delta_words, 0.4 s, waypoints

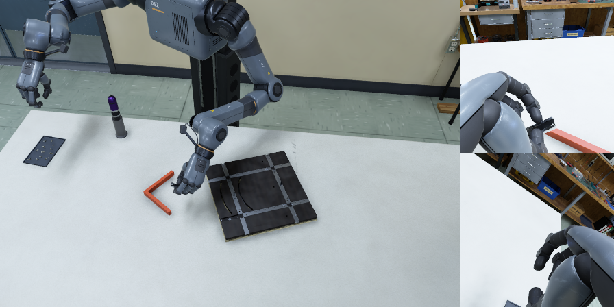R -620 813 1003, 0 100 0, -30 0 -95, 12, tips 17 27 107, 26 66 109, 6 44 74, -13 40 67. L -173 995 786, -57 82 -1, -4 -1 100, 1, tips 17 -34 108, 25 -57 109, 6 -44 69, -13 -41 61. Base. Camera 1087, 0 73 69, 100 0 0

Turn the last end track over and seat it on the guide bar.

R right 0 open 1t500500500i500500500m500500499r500500499 L right 53 down 7 near 24 tipaway 1 ccw 7 tipright 10 close 1t500498499i500503498m500500500r500501501 B500500500
